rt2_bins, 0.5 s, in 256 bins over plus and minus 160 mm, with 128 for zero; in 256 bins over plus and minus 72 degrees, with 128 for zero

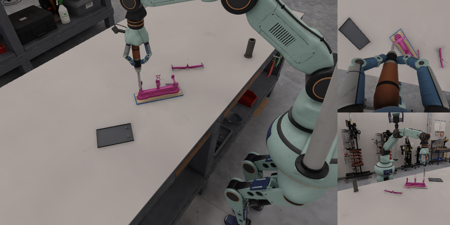R 604 177 238, 3 1 -100, -23 -97 -2, 22, tips 0 -26 145, 14 6 143, -14 7 143. Base. Camera -13 787 836, 42 -55 -73, -80 -60 -1

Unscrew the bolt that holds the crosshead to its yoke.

0 127 128 127 129 129 74 242 128 128 128 128 128 128 128 128 128 128 128 128
